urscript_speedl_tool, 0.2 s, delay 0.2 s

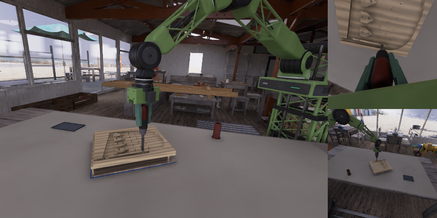R -65 218 563, 0 100 -1, 67 1 74, 32. Base. Camera 379, 1 26 96, 100 -5 0

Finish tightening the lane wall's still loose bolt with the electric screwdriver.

speedl(in_tool([0.002, -0.001, 0.002, 0.00, 0.00, 0.00]), a=5)
rq_move(255)
set_base([0.000, 0.000, 0.00])
